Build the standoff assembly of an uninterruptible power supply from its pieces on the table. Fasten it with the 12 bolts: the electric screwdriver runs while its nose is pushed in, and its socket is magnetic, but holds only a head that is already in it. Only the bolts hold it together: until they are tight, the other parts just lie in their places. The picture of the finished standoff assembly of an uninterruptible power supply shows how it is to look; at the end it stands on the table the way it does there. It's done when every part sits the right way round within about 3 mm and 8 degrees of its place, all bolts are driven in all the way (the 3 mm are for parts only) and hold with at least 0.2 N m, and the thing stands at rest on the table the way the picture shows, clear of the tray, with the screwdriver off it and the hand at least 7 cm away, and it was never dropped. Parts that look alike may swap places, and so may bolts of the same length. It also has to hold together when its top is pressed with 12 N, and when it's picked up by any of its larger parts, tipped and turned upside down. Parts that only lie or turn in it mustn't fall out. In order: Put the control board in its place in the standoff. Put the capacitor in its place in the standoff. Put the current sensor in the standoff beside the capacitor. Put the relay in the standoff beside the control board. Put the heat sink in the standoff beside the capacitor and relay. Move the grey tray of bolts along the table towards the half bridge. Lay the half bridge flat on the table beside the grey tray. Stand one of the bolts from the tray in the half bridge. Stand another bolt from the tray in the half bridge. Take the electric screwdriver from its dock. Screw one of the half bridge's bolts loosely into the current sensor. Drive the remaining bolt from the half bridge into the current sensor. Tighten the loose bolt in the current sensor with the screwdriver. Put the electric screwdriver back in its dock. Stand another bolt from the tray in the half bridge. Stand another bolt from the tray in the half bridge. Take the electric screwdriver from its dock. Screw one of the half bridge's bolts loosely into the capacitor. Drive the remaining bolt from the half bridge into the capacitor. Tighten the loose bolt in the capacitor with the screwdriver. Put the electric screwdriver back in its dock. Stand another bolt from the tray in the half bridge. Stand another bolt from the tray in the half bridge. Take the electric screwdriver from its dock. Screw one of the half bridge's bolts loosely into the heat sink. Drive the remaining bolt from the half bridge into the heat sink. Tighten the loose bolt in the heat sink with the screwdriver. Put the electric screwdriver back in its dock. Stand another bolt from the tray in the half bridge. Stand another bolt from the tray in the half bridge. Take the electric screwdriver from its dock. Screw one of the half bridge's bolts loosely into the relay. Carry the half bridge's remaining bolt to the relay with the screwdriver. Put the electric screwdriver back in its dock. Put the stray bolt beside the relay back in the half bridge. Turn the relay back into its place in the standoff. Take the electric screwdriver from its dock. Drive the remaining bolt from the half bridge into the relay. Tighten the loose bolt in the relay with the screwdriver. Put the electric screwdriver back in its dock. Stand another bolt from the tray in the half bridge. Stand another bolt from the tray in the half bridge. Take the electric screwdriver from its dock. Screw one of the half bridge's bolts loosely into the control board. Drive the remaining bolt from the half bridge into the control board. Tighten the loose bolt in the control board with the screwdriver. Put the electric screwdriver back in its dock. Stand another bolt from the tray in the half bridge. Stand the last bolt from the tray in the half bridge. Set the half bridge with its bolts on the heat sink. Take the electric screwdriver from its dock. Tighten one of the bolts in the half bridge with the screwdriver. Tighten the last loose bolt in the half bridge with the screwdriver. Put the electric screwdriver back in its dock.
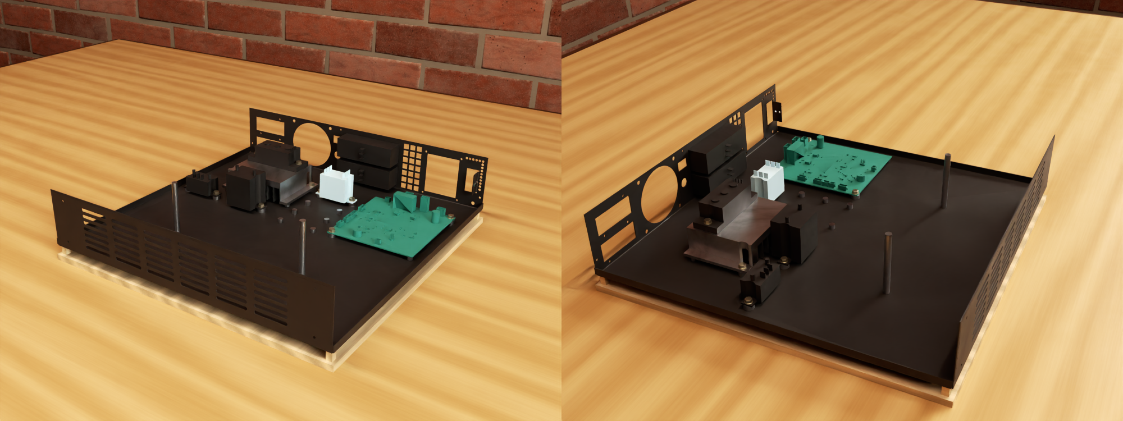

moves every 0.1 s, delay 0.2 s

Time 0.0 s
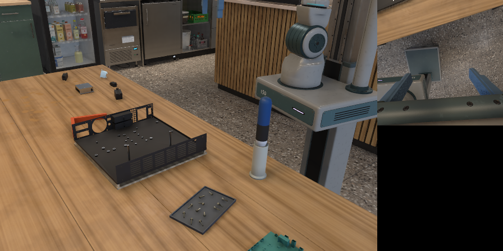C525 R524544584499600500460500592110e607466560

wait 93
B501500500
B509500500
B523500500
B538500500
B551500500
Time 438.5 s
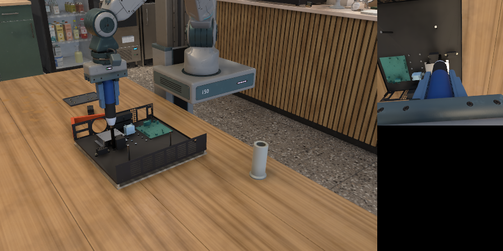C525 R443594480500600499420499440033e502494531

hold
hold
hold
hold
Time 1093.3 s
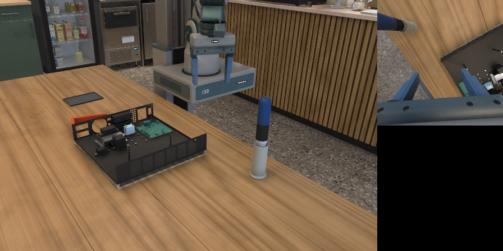C525 R516574472500600499402500481080e531479551

R452508531501519500506
R453508532500519501500
R453509532500519501507
R453508531500519500500
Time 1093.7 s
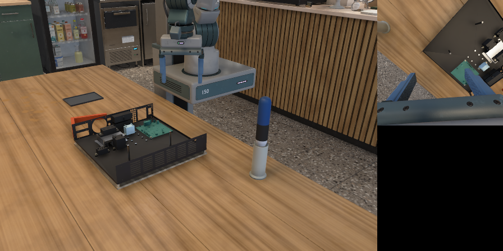C525 R496577485500600499400501508093e525476556

R451508530500519500507
R451509530501519500500e489502497
R452510529501518500503
R462508523500514500500
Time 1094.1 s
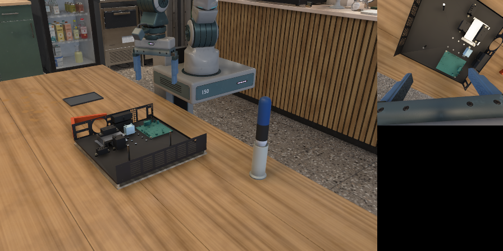C525 R476581498500600498406500534107e519475559

R474504516500510501500
R487501509500506501500
R496501503
hold
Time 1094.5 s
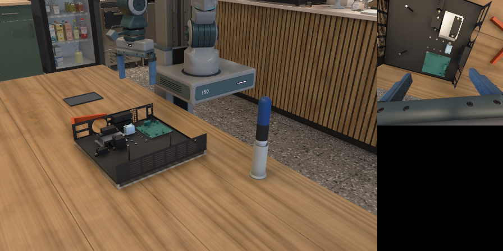C525 R460584508500600499416500554110e514476557

hold
hold
hold
hold
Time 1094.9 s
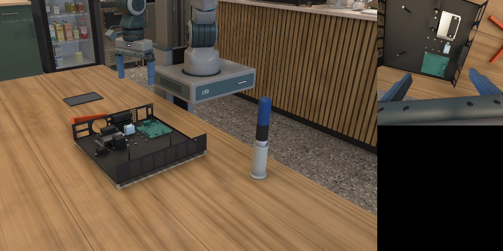C525 R460584508499600499416500555110e514476557

hold
hold
hold
hold
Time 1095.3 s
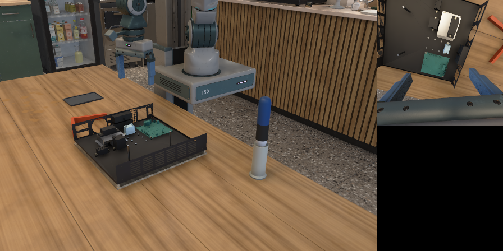C525 R460584508499600499416500555110e514476557

hold
hold
hold
hold
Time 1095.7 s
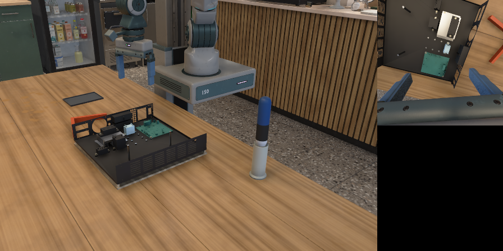C525 R460584508499600499416500555110e514476557

done
